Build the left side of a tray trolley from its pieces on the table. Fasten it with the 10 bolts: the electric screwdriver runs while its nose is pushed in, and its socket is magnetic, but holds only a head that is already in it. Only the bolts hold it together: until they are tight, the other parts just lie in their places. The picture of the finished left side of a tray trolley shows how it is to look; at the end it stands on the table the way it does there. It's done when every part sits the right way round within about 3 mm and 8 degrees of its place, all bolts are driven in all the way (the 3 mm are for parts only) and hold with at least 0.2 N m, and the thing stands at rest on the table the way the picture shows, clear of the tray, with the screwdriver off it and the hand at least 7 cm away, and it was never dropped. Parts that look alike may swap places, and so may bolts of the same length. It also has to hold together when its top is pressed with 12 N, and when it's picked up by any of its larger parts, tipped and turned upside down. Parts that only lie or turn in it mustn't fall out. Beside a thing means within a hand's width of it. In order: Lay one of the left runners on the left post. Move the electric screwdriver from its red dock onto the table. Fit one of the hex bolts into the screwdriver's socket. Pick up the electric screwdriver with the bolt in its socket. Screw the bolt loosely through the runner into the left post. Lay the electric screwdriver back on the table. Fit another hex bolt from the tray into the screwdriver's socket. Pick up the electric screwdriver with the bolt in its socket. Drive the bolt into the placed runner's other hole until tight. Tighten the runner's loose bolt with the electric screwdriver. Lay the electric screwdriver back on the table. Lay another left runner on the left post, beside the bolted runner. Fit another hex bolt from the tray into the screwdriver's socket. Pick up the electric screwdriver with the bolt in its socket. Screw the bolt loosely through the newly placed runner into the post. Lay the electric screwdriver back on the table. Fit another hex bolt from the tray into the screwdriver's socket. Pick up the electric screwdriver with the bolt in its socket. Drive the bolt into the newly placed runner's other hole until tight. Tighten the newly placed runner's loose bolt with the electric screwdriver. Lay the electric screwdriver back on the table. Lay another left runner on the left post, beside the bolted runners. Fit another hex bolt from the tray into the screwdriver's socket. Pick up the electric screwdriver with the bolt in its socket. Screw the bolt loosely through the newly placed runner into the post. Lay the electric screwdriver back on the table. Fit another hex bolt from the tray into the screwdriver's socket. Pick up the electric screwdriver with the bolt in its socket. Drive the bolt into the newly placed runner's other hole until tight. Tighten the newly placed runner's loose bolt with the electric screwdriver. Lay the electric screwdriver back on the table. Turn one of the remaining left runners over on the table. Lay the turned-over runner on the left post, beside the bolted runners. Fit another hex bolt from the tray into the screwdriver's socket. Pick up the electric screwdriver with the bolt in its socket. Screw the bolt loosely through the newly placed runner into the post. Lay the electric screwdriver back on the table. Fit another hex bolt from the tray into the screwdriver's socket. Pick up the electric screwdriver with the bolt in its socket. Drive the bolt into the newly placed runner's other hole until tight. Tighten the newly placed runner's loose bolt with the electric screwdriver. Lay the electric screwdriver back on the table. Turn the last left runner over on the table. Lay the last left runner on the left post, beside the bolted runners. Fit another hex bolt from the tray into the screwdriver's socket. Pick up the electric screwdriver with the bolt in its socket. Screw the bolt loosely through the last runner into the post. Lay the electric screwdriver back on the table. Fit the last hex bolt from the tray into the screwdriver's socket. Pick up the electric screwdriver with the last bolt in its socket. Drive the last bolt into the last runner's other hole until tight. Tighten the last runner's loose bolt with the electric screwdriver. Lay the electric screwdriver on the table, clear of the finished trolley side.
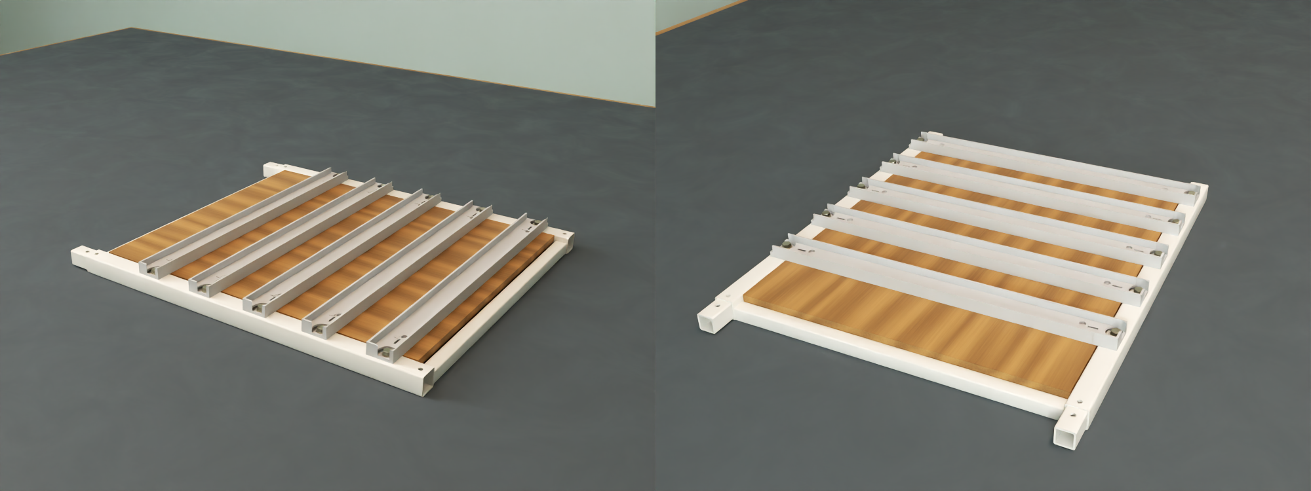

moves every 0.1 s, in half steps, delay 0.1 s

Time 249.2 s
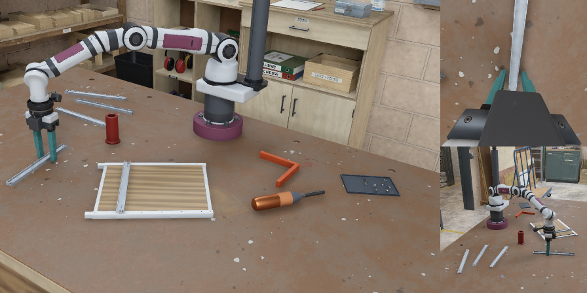C527 R383671549500600500405500531034

R500500500500500500466
hold
hold
hold
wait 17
R500496500
